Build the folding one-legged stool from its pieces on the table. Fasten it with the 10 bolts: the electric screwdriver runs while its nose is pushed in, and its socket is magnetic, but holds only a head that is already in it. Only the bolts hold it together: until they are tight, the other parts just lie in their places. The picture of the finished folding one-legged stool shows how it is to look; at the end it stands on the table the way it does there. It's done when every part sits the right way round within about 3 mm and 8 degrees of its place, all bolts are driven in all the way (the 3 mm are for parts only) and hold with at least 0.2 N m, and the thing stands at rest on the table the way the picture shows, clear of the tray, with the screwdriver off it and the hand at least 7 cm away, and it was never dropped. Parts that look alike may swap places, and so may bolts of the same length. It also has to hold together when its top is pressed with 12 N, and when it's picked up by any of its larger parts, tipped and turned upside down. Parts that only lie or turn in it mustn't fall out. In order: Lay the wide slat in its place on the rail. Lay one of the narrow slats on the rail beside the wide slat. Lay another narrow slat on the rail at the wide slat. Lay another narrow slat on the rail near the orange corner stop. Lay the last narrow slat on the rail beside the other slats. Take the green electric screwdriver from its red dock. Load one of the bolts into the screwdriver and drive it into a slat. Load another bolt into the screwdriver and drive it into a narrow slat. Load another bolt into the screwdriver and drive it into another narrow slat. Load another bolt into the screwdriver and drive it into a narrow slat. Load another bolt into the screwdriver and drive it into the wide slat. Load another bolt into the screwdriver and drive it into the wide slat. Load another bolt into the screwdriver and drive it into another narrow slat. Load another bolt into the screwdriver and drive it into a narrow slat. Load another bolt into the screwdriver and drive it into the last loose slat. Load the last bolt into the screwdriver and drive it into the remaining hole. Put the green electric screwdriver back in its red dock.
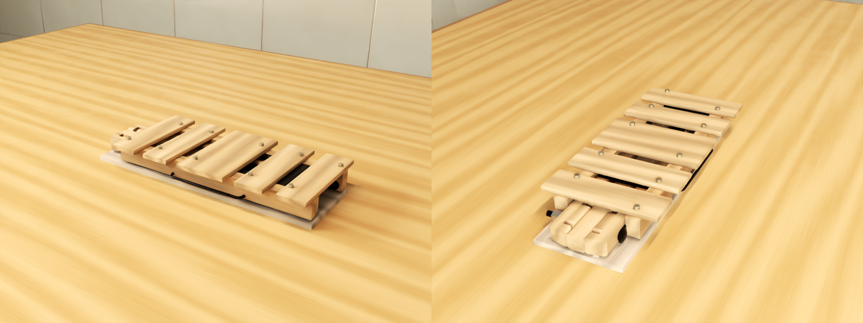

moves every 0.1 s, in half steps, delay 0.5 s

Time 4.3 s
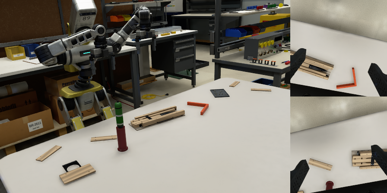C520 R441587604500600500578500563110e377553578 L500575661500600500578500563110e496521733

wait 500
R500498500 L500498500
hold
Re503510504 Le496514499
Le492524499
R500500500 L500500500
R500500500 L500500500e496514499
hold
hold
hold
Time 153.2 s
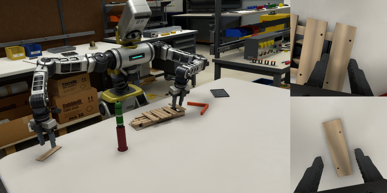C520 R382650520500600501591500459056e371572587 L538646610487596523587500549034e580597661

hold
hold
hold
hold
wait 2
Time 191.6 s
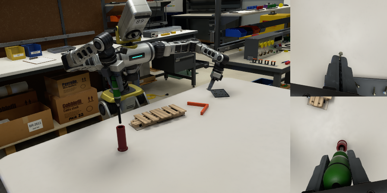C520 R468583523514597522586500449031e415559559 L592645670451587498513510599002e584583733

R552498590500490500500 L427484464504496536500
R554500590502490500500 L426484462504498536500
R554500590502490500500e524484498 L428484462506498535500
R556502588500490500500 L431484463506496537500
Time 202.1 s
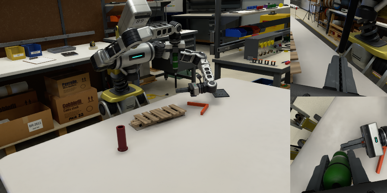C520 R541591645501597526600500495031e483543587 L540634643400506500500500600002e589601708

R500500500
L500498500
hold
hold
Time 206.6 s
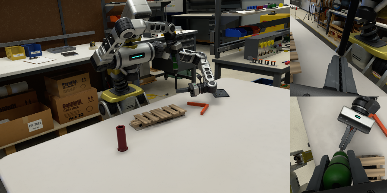C520 R543592644522597514553500415031e474529593 L541634643400505500500500600002e589601708

R500498498500502498500
R500498500500494500500e506514487
R500500500500498500500
hold
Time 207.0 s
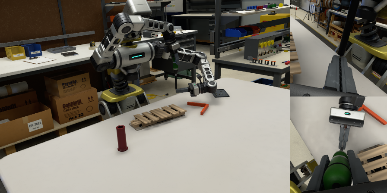C520 R543592644525597507527500404031e473525596 L540634643400505500500500600002e589601708

hold
hold
hold
hold
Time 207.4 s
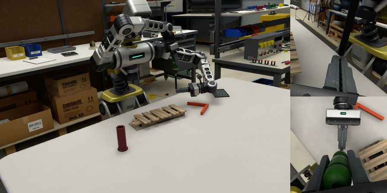C520 R543592644525597507526500403031e475528594 L540634643400505500500500600002e589601708

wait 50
L500500500500500500514
L500500500500500500512
hold
hold
R500496500
R495482495 L516504501
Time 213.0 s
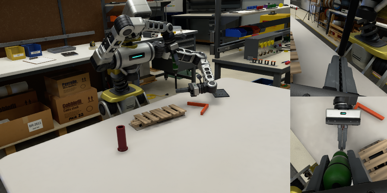C520 R543592644525597507526500403031e474528594 L540634643400505500500500600007e589601708

R487468484 L537508502502498498500
R471472460 L550510508508492490500
R454490435 L555510513516484485500
R441504419 L552508517519480480500
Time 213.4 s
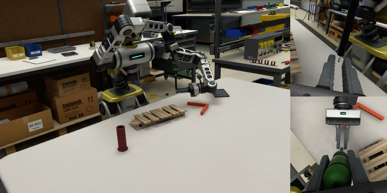C520 R543592644525597507526500403031e475528594 L540634643400505500500500600014e589601708

R437512417 L546508518521478480500
R437514417e423512444 L542508521521478480500
R439514417 L542508521521478480500
R439514417 L544508519521478478500
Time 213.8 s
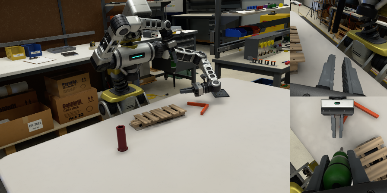C520 R536588633526596507526500403031e467527587 L551636645401513493492492599014e589599711

R441516415 L543508517521478478500
R441516417 L546508518521478480500
R439514419 L548510520521476480500
R437512419e413536478 L548508520521476478500
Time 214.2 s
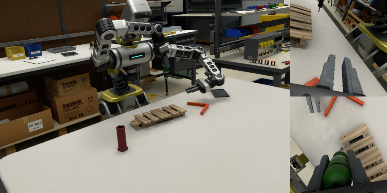C520 R522591616526596507526500403031e450530574 L561638650407530480474480594014e588593720

R437512417 L545508523521478478500
R439514417 L545508523521478480500
R441514419 L545510523523478480500
R446518424 L546508522523478478500
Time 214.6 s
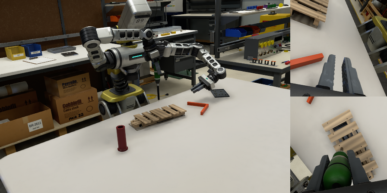C520 R510595598526596507526500403031e432539566 L571640654417547471455471584014e586588728

R452522433 L546506522521478478500
R468526455e464524504 L546506522521478480500
R486528476 L547506524521478480500
R497518492 L547506524521478478500
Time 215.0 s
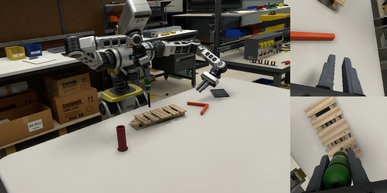C520 R497598581526596507526500403031e414548563 L580642658430564468437467570014e584584734

L547506524521478478500
R500500500 L547506526521478480500
L547506526521478480500
R500498500 L547506526521478478500
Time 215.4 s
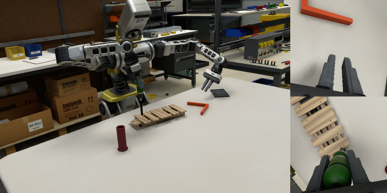C520 R491604572525597507525500403031e405555563 L590643663447579469422468554014e582581738

L547504524521478478500
L547504526521478480500
L548506528521478480500
L548506528523478478500
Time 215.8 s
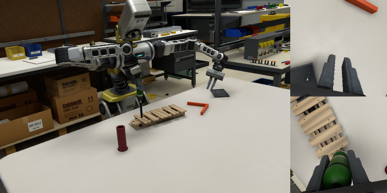C520 R491605572525597507525500403031e405555563 L600644669464590474410474535014e580580741

L546504529523478478500
L543508527521478480500
L541514525519480480500
L532526519514486485500
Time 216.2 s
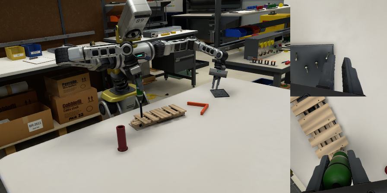C520 R491605572525597507525500403031e405555563 L611645675482597485403485516014e580579741

L518532511507492493500
L507526505
hold
hold
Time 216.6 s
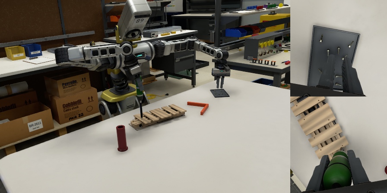C520 R491605572525597507525500403031e405555563 L619647680496600496400496501014e580580740

hold
hold
hold
hold
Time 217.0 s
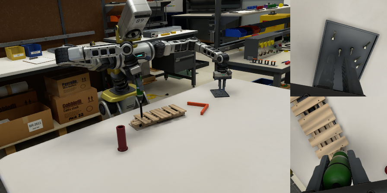C520 R491605572525597507525500403031e405555563 L621652681500600499400499498014e581581739

hold
hold
hold
hold
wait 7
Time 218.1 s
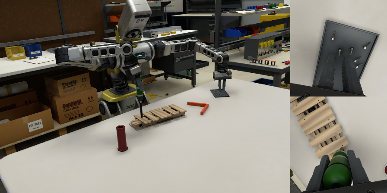C520 R491605572525597507525500403031e405555563 L621652681500600499400500498014e581581739

hold
hold
hold
hold
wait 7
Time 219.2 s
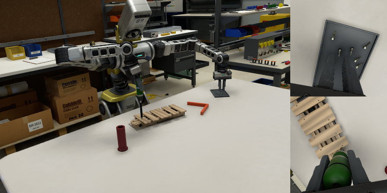C520 R491605572525597507525500403031e405555563 L621652681500600499400500498014e581581739

hold
hold
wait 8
R504500499 L502506502502506500500
R508504501 L502516502502514500500
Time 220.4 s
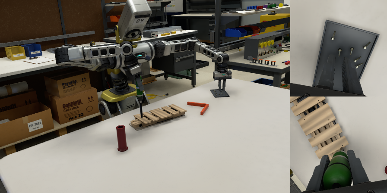C520 R491605572525597507525500403031e405555563 L621652681500600499400500498014e581581739

R510506498 L500522502500514500500
R506504499 L500522502
R504504497 L500516500
R502504500 L500512498
R502504498 L500508500
R500502498 L500504500
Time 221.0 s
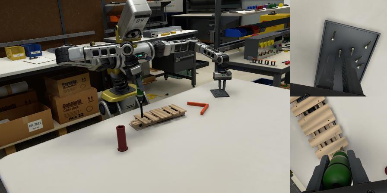C520 R492605572525597507526500403031e406555563 L621654681500600500400500504014e582581738

R500502498
R502500498 L500504500500500500486
R502500500
R503500504
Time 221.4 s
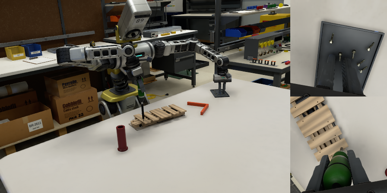C520 R493607572525597507525500403031e407555562 L621657681500600500400500505014e582582738

R499500504
R496500503
R498500498
R503502493
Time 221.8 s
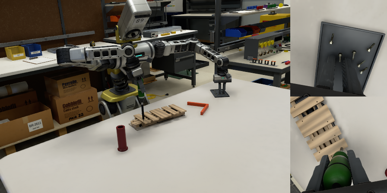C520 R493607571525597507525500403031e407556562 L621657681500600500400500505002e582582738

R506500497
R503500506
hold
R498500500498500500500
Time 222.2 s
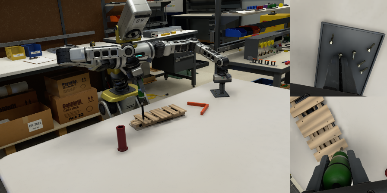C520 R492607572526596507526500403031e406556562 L621657681500600500400500505002e582582738

hold
hold
hold
hold
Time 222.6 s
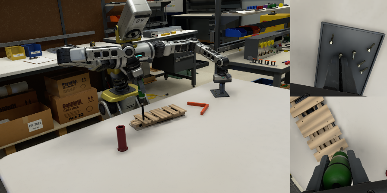C520 R493608572525597507525500403031e407556562 L621657681500600500400500505002e582582738

hold
hold
hold
hold
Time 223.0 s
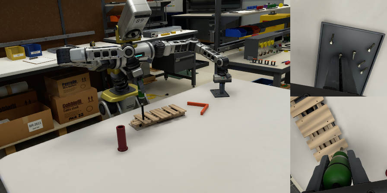C520 R493608572525597506525500403031e407556562 L621657681500600500400500505002e582582738

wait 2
R500500498 L498500500
R500504500 L496482499
R500510500 L491462495496504503500
R500512500 L475458486490512510500
R500512500 L457470477485518517500
R500514498 L448482470481522521500
R500514498 L445490473481524521500
L443492473481524521500
L444492469479522522500
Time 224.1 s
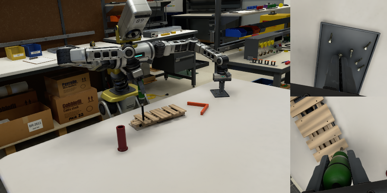C520 R493609572525597507525500403031e407556562 L620652680499600498400499507002e581580740

L446492469479522522500
R500512498 L446492469479524522500
L446490471479524522500
L447488473481524521500
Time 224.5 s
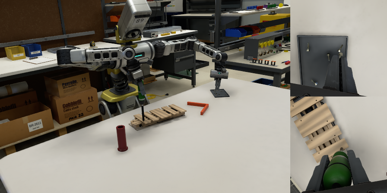C520 R493610572525597507525500403031e407557562 L609648675483598486404486525002e580580741

L447488473481524521500
R500512498 L447488473481524521500
L449488474479522522500
L449488472479522522500
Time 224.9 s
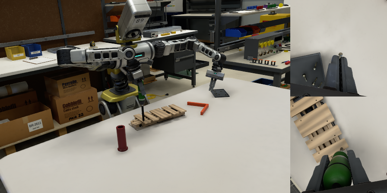C520 R493610572525597507525500403031e407557562 L595646668462589476414476546002e580580741

R500512498 L449488472481524521500
L449488474481524521500e514506477
L447488477479524522500
L445488475479524522500
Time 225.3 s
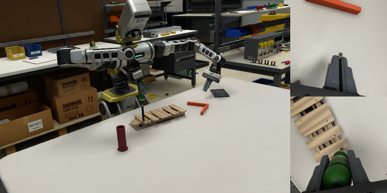C520 R493610572525597507525500403031e407557562 L585644663446580472426472561002e581582739

R500512498 L445490477481524521500
L447488477481522521500
L447488477481522521500
L447488477479524522500
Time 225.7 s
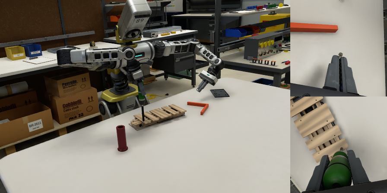C520 R493610572525597507525500403031e407557562 L574641657430566472443472577002e584583734

L449486476479524522500e514516461
L452486478481522521500
R498512498 L452486480481522520500
L452490482481522520500
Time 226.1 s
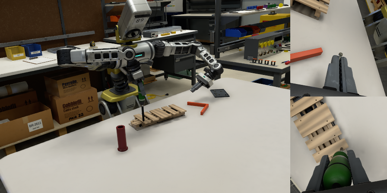C520 R493610572525597507525500403031e407557562 L563639653416550477461477589002e586588728

L454490482481522520500
R500512500 L458492483483520519500
L469494485488516514500
L480494489492510510500
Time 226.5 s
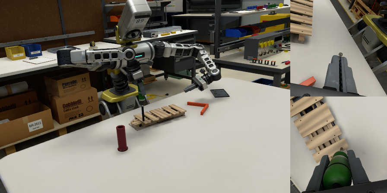C520 R493611572525597507525500403031e407558562 L552636648407533486481486597002e589592720

L489496494
hold
hold
R498512498
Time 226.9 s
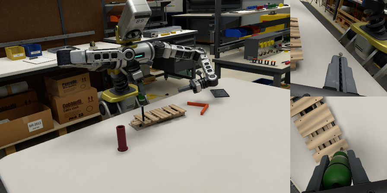C520 R493611572525597507525500403031e407557562 L542634644402519498497497600002e589597711

hold
R500512498
hold
hold
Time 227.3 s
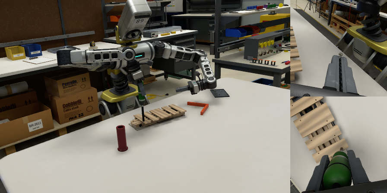C520 R493611572525597506525500403031e407558562 L540633643401516500500500600002e589598710

hold
hold
hold
hold
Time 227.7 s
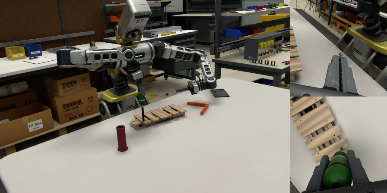C520 R493611572525597507526500403031e407558562 L540633643401516500500500600002e589598710

hold
hold
hold
hold
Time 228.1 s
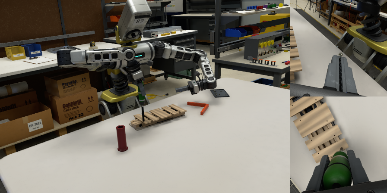C520 R493611572525597507525500403031e407558562 L540633643401516500500500600002e589598710

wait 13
R500508498
R500500498
R500492498e498490502
R500492498498496500500
R500488500498492500500
R500474498
R500460500
R506460513
R517464528
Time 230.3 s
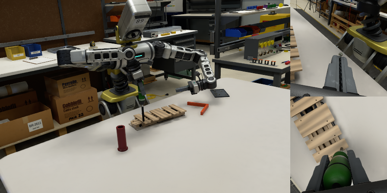C520 R493610572525597507526500403031e407557562 L541633643401516500500500600002e589598710

R533470549
R546474569500502500500e555458503
R555478582
R557480586
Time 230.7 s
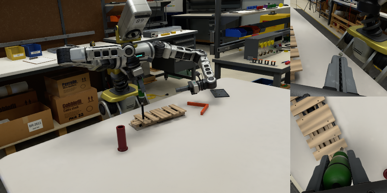C520 R493604572525597507529499404031e408554562 L540633643401516500500500600002e589598710

R557482584e578452515
R555480582
R555478584500502498500
R557478584
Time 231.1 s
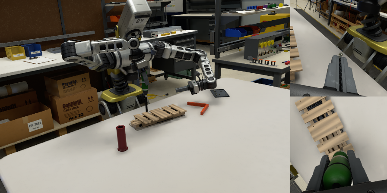C520 R502598586524597506528499404031e419546563 L540634643401516500500500600002e589598710

R559478581502502500500e580462541
R560478579
R558478579
R556480580
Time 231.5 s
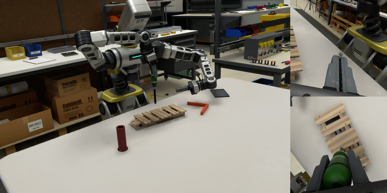C520 R514594603525597506527499404031e436536567 L540633643401516500500500600002e589598710

R554480580500502498500
R554482576
R551486572
R546494565e550492556
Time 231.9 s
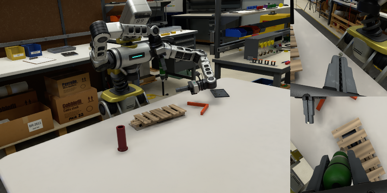C520 R527590621524597507526500404031e454530577 L541633643401516500500500600002e589598710

R528510544
R514522522
R503520506
R500510502
